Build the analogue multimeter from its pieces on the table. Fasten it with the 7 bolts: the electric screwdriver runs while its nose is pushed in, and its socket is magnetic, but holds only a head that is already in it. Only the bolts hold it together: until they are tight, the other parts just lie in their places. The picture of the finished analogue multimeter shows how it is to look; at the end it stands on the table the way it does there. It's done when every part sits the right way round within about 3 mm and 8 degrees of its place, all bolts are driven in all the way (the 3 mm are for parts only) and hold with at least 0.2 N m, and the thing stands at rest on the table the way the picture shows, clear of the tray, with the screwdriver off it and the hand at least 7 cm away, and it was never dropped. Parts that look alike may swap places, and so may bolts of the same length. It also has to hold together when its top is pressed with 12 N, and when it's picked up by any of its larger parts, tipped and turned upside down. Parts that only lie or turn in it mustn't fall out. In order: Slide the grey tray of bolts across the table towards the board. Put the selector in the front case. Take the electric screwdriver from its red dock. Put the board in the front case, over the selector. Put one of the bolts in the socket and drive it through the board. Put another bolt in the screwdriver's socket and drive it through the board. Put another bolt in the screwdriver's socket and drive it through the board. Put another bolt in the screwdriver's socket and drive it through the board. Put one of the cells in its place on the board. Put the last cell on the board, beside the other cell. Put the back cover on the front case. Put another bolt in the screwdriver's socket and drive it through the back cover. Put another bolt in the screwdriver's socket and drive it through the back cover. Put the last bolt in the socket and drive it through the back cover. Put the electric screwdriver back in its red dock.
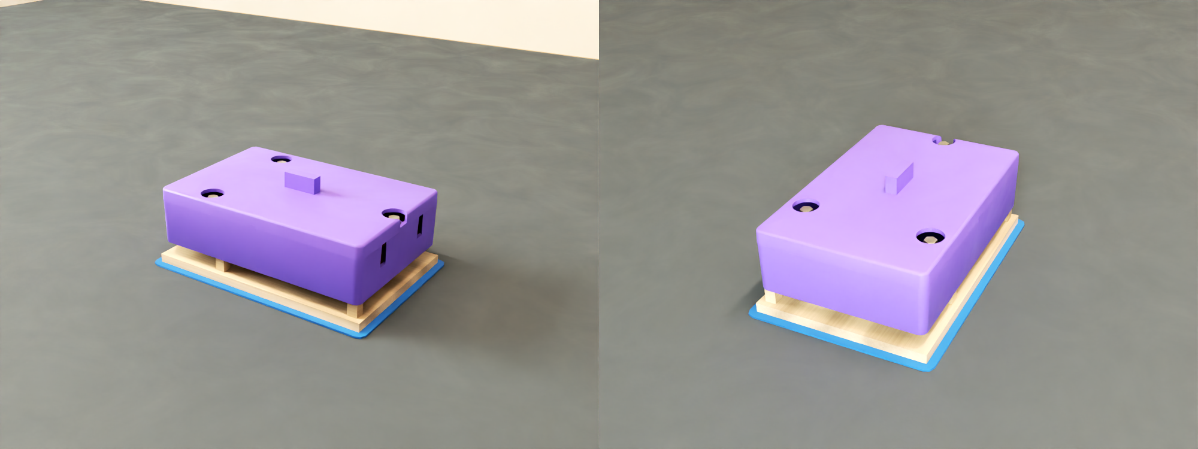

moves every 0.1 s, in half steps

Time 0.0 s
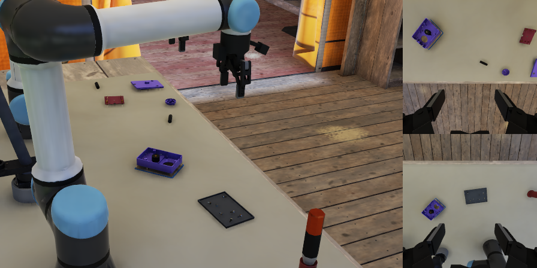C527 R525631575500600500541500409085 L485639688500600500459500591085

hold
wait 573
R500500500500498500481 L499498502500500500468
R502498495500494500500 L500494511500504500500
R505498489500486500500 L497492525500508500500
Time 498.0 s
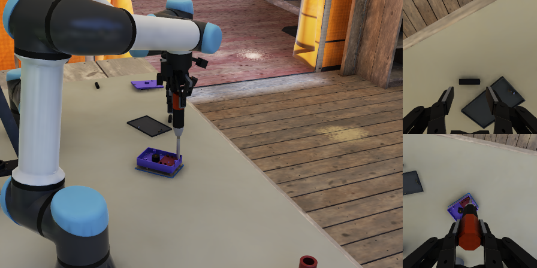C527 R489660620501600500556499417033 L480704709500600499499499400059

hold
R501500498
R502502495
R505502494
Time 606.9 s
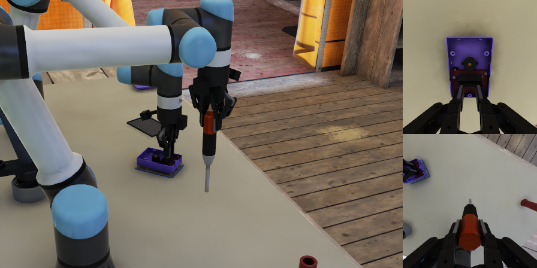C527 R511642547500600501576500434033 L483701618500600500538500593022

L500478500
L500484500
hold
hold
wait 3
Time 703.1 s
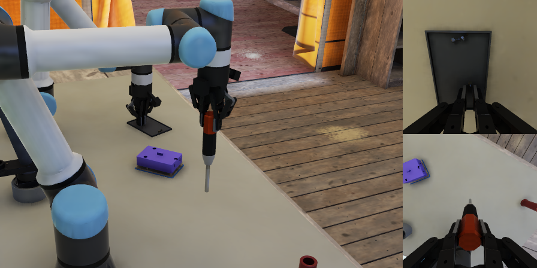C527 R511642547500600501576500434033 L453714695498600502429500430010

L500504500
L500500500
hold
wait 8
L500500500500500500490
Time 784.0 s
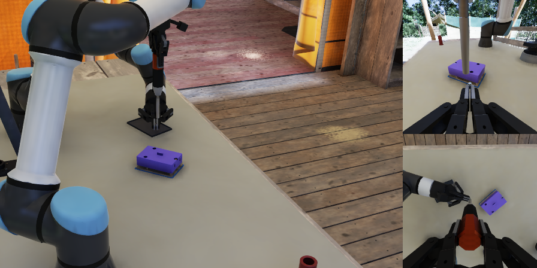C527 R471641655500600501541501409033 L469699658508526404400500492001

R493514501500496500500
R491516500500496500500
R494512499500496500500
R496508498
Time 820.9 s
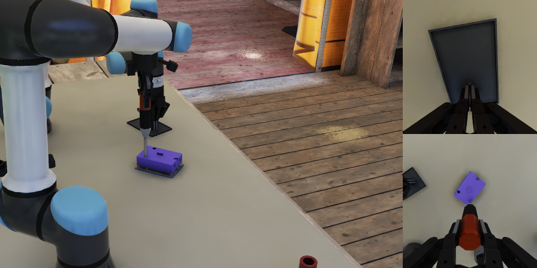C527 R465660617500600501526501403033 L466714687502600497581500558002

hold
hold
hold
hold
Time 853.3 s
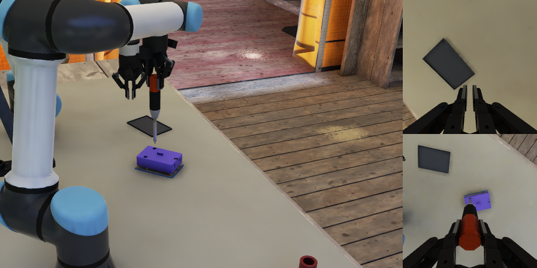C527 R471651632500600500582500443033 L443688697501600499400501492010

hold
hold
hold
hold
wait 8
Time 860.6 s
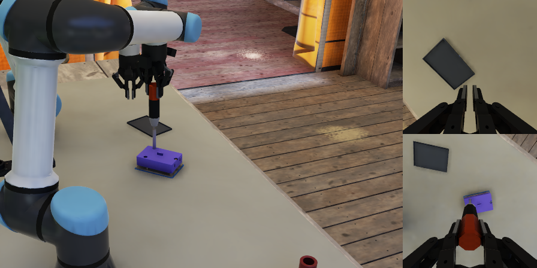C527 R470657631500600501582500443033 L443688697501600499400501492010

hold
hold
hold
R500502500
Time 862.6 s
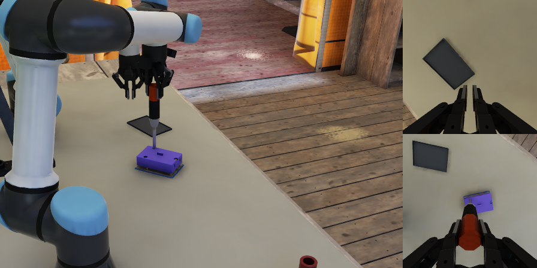C527 R470658631500600500582500443033 L443688697501600499400501492010

R498506499
hold
R500506500
hold
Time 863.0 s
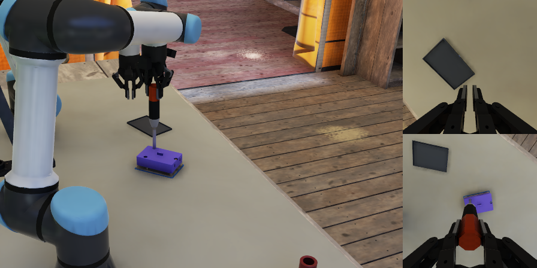C527 R470658631500600500582500443033 L443688697501600499400501492010

hold
hold
hold
R500506500
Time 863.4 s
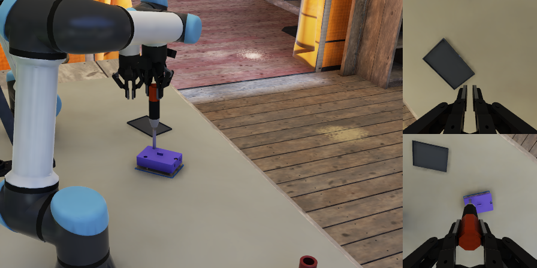C527 R470658631500600500582500443033 L443688697501600499400501492010

hold
hold
R499506497
hold
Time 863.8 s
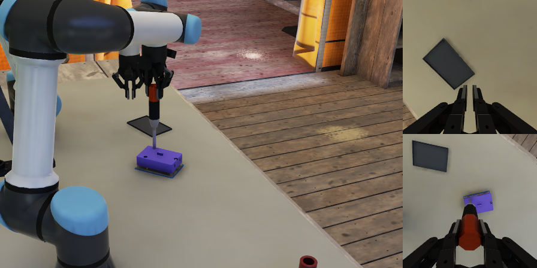C527 R470659631500600501582500443033 L443688697501600499400501492010

R500506500
hold
hold
hold
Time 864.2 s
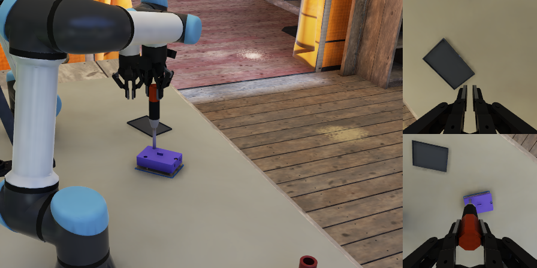C527 R470659631500600500582500443033 L443688697501600499400501492010

R500506500
hold
hold
R499506497
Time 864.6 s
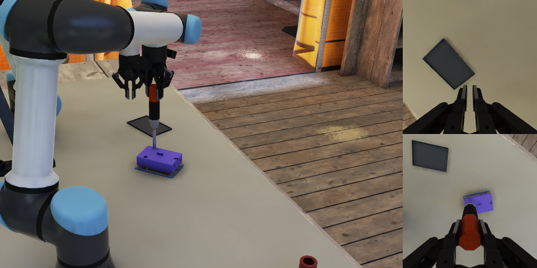C527 R470659631500600500582500443033 L443688697501600499400501492010

hold
R500506500
hold
hold
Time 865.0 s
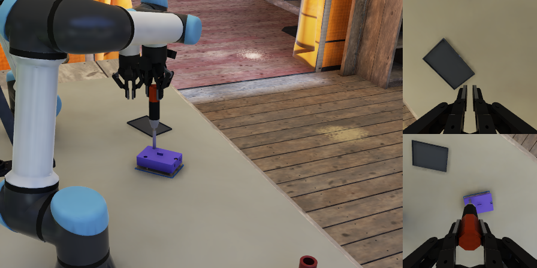C527 R470659631500600500582500443033 L443688697501600499400501492010

hold
hold
R500506500
hold
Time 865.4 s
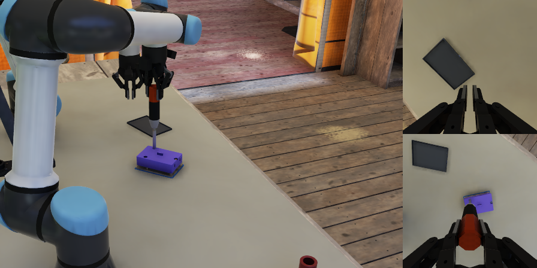C527 R470659631500600500582500443033 L443688697501600499400501492010

hold
R498506499
hold
hold
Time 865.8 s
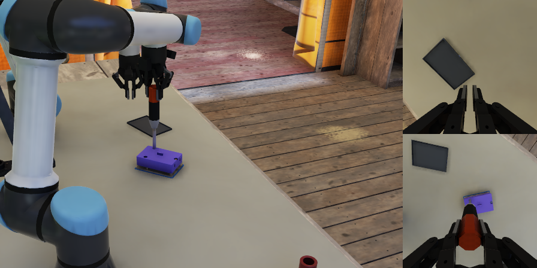C527 R470659631500600500582500443033 L443688697501600499400501492010

R501506498
hold
R500506500
hold
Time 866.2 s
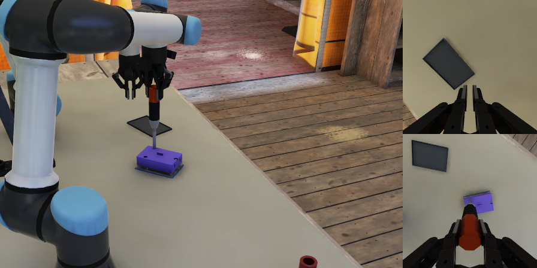C527 R470659631500600500582500443033 L443688697501600499400501492010

hold
hold
hold
R500506500
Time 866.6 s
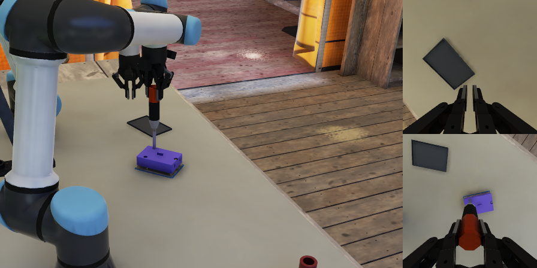C527 R470659631500600500582500443033 L443688697501600499400501492010

hold
hold
hold
hold
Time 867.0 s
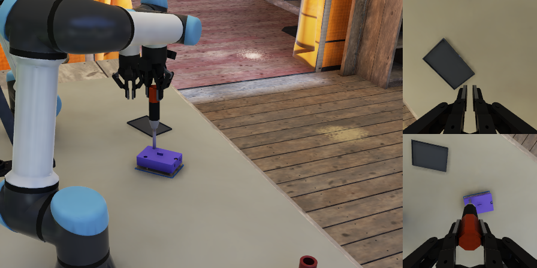C527 R470659631500600500582500443033 L443688697501600499400501492010

hold
hold
hold
hold
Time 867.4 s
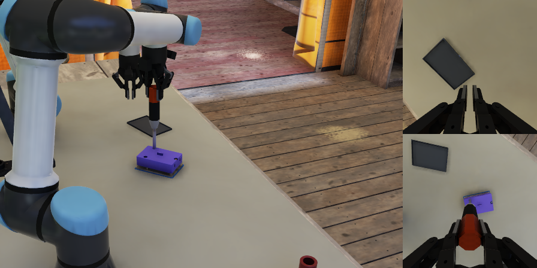C527 R470659631500600500582500443033 L443688697501600499400501492010

hold
R500506500500498500500
R500506500500492500500
R500484500500488500500
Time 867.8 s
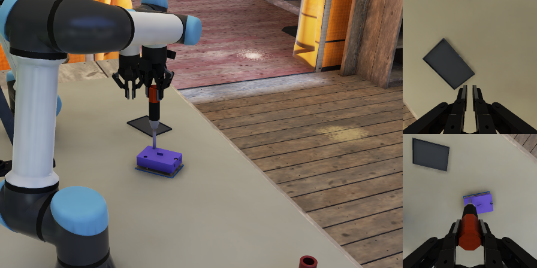C527 R470659631500600500584500446033 L443688697501600499400501492010

R500440500
R499420502
R499440502
R500476500
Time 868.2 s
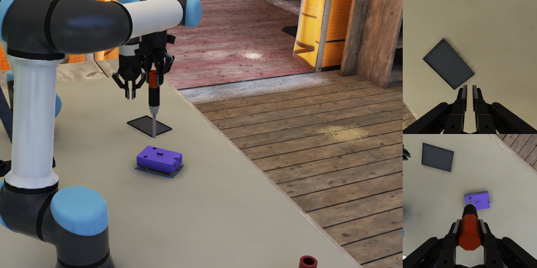C527 R470647632500600500585500448033 L443688697501600499400501492010

hold
hold
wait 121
R502492496
R507478490500496500500
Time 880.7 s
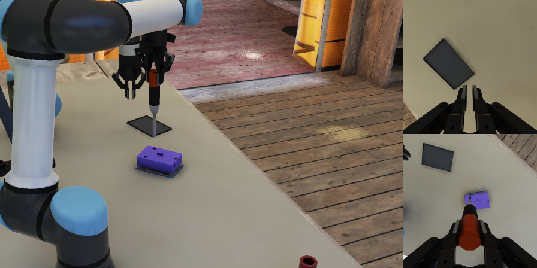C527 R470646631500600500586500448033 L443688697501600499400501492010

R519468473500492500500
R534466448500490500500
R546472426500488500500
R554480419500486500500
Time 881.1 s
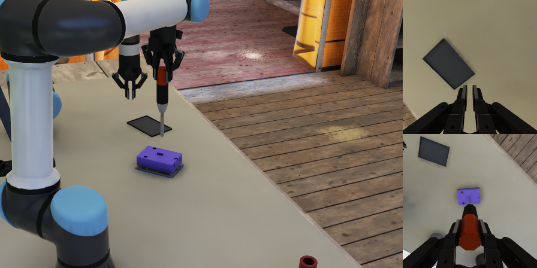C527 R478640619500600501590501456033 L443688697501600499400501492010

R554488419498486499500
R557492418498486499500
R557494418498486499500
R556494413498486499500
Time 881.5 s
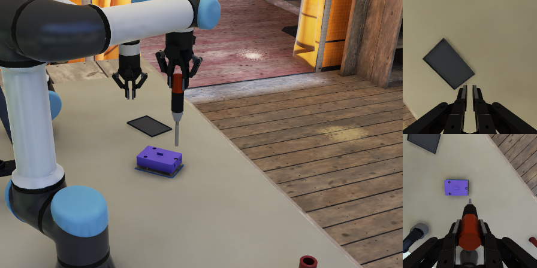C527 R491639601500600501594501466033 L443688697501600499400501492010

R556494409498486499500
R556494409500486500500
R555494411498486499500
R557492412498486499500
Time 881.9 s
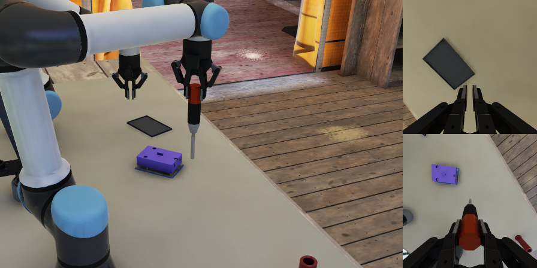C527 R503638581499600501597501476033 L443688697501600499400501492010

R558494414498486499500
R558494414498486499500
R558496414498486499500
R558494414498486499500
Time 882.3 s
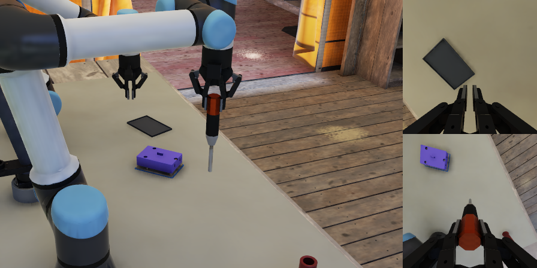C527 R515637562499600501599501486033 L443688697501600499400501492010

R558496414498486499500
R556496415498486499500
R554496414498486499500
R555494411498486499500
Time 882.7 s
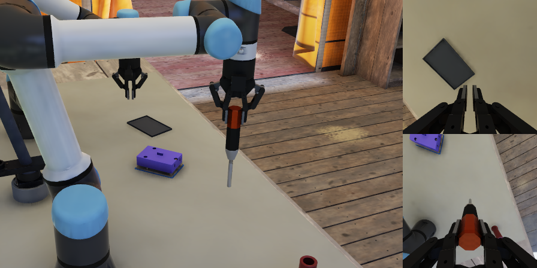C527 R527637543499600501600501497033 L443688697501600499400501492010

R555492411498486499500
R559492412498486499500
R558494414498486499500
R556496413498486499500
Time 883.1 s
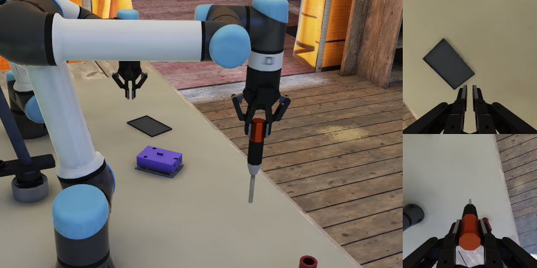C527 R540636524499600501600501508033 L443688697501600499400501492010

R556496415500486500500
R557494416500486500500
R555494417498486499500
R555494417498486499500
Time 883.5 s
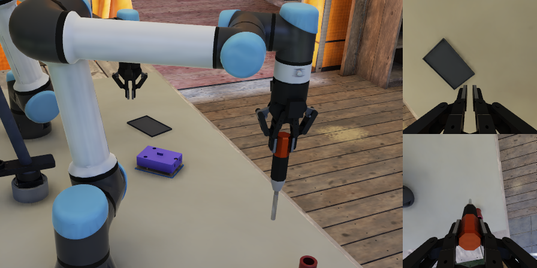C527 R552635506500600501598500519033 L443688697501600499400501492010

R556494415498486499500
R555494417498486499500
R551494420498488499500
R546496431500490500500
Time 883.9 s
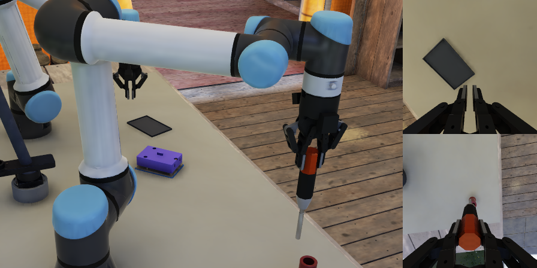C527 R563634488499600500596501528033 L443688697501600499400501492010

R536500448500490500500
R520508470
R508508486498498499500
R504504495
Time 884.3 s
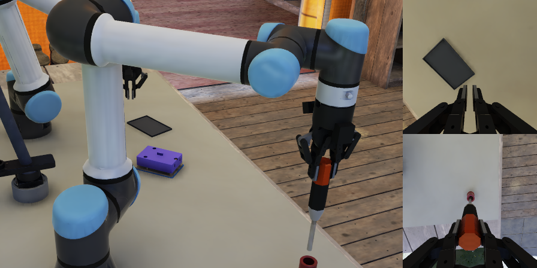C527 R567636482499600500595501532033 L443688697501600499400501492010

hold
hold
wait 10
R500500500
R500510500
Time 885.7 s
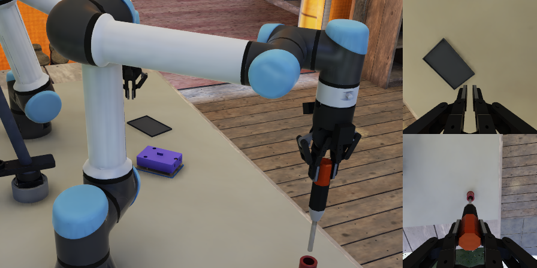C527 R567636482499600500595501532033 L443688697501600499400501492010

R500522500
R500534500
R502544501
R500564500
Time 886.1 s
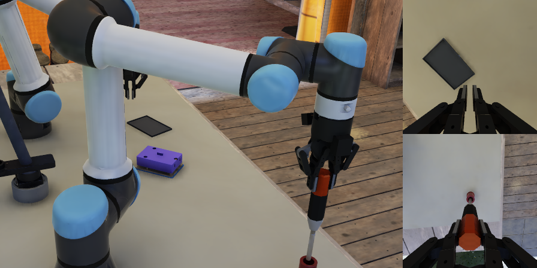C527 R567644482499600500595501532033 L443688697501600499400501492010

R500576500
R500578500
R501570503
R501554503
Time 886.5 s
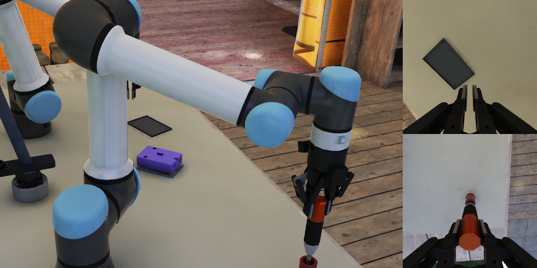C527 R568660482499600500595501532033 L443688697501600499400501492010

R500536500
R501516498
R501510498
R500506500
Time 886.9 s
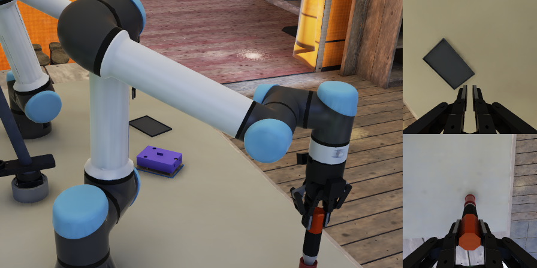C527 R568666482499600500595501532033 L443688697501600499400501492010

R500504500
R500500500
hold
hold
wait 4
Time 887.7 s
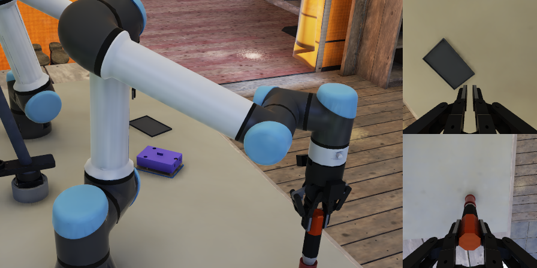C527 R568667482499600500595501532033 L443688697501600499400501492010

R500500500500500500524
hold
hold
hold
